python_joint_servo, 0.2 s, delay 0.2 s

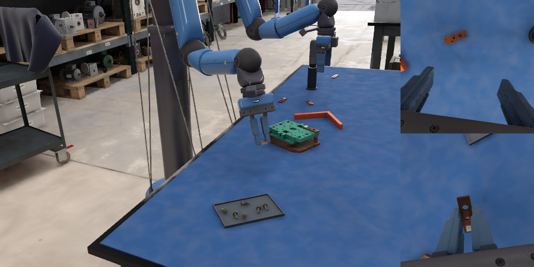R joints 31 9 92 -4 -77 -152, 501 -489 91, 31 -28 -91, -84 -53 -12, 16. L joints -9 15 98 0 -114 9, 512 146 150, 0 0 -100, 0 100 0, 94. Torso joints 716. Base. Camera 876 -1463 559, -47 79 -39, 87 49 -6
right.servo_j([0.543, 0.157, 1.614, -0.073, -1.352, -2.646])
right.gripper.move(0.016)
left.servo_j([-0.160, 0.269, 1.713, 0.000, -1.983, 0.160])
left.gripper.move(0.094)
torso.move(0.716)
base.move(0.000, 0.000, 0.000)

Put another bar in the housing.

right.servo_j([0.382, -0.099, 1.853, -0.281, -0.971, -2.180])
right.gripper.move(0.000)
